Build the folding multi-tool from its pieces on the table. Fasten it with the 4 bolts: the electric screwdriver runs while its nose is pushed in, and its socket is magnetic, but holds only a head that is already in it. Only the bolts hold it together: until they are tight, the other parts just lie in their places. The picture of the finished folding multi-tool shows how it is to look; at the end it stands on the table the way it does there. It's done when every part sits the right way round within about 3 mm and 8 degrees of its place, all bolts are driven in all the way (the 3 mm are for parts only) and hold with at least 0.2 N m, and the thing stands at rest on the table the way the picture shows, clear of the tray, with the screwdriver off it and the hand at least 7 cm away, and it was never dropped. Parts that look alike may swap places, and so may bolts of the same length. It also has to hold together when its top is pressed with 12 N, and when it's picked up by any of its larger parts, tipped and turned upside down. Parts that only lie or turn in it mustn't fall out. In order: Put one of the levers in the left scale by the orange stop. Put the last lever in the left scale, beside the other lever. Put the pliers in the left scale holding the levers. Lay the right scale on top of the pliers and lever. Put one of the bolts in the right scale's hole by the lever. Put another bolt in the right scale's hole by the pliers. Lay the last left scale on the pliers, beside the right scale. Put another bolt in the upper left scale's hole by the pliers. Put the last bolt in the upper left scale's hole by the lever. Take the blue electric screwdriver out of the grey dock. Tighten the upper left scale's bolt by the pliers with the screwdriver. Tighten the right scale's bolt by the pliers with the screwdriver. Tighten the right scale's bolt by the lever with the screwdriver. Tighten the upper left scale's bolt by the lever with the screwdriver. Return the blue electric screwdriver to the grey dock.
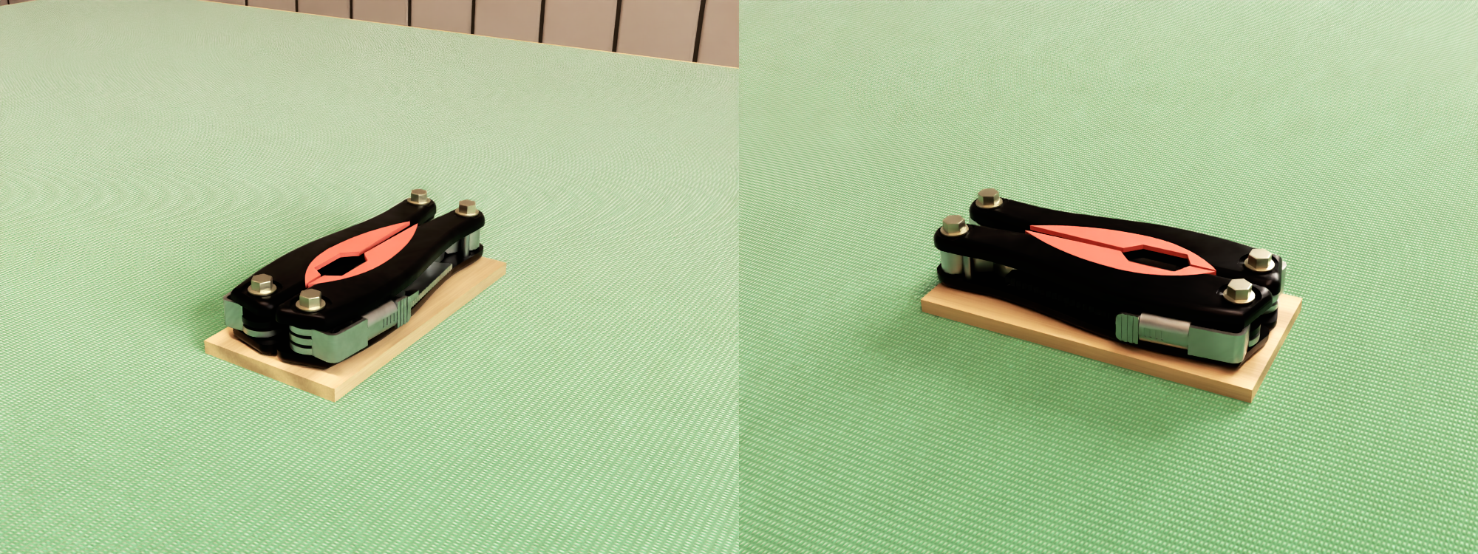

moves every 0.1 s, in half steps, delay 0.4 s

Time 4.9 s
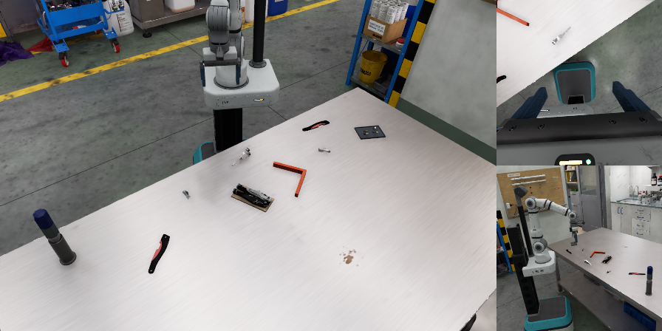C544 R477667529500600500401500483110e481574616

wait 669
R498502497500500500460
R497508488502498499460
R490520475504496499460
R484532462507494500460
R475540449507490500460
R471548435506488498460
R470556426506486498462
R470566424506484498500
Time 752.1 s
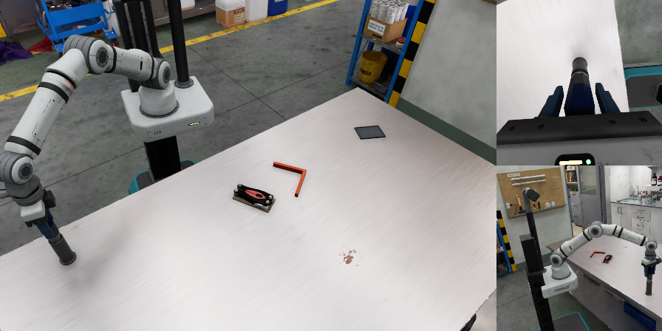C544 R366700394500600500458500591052e388616481

R500420500
R499438503
R499460503
R499482503
hold
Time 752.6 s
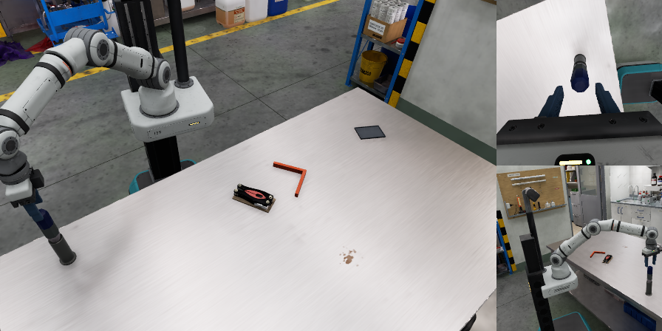C544 R366679394500600500458500591052e389612484

hold
hold
hold
hold
hold
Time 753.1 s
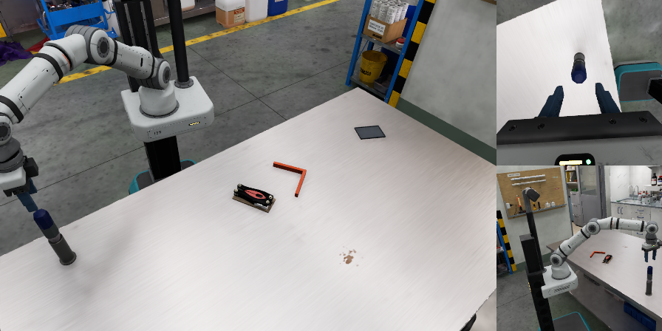C544 R366672395500600500458500591052e389611485

hold
hold
hold
hold
hold
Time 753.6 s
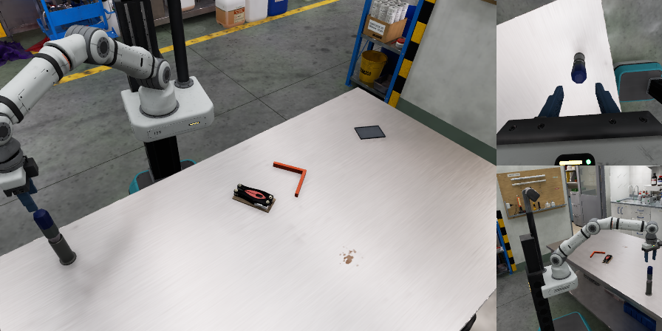C544 R366672395500600500458500591052e389611485

done
